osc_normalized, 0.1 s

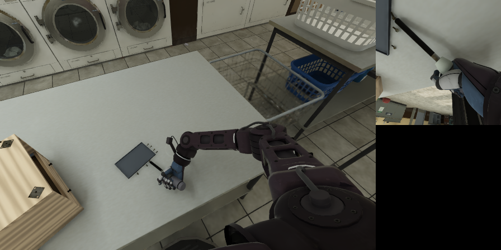R 367 -37 58, -29 96 -5, -23 -12 -97, 0, tips 30 53 86, 16 30 60, 4 29 59, -8 25 55, -18 24 54. Base. Head -26 51. Camera 120 -35 696, 56 -27 -78, -44 -90 0

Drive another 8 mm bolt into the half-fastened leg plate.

[0.000, 0.000, 0.000, 0.000, 0.000, 0.000, 1.00, 0.000, 0.000, 0.000, 0.000, 0.000, 0.000, 0.000, 0.000, 0.000, 0.000, 0.000, 0.000, 0.000, 0.000, 0.000, 0.000, 0.000, 0.000, 0.000, 0.000]
